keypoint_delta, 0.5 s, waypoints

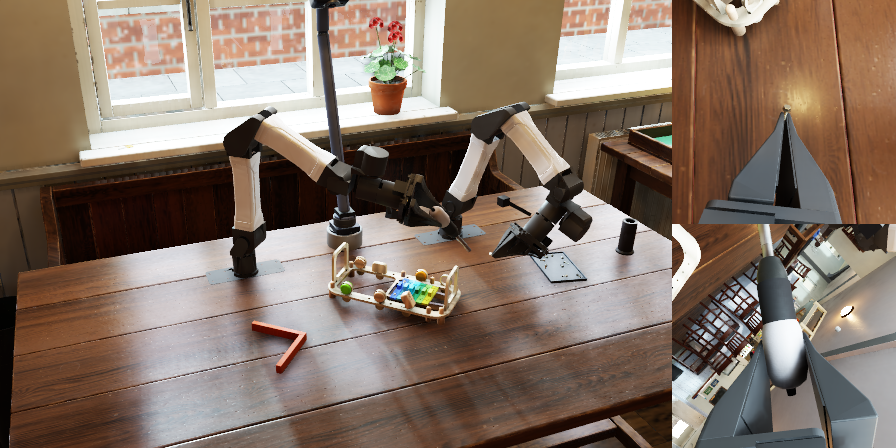R 231 729 1521, 95 19 -26, 32 -58 75, 34. L 395 878 1620, -61 77 -19, -13 13 98, 2. Camera 952, 0 44 90, 100 1 0

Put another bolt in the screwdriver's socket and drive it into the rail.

R518510522505484503498492486 L489493498476474477485483489
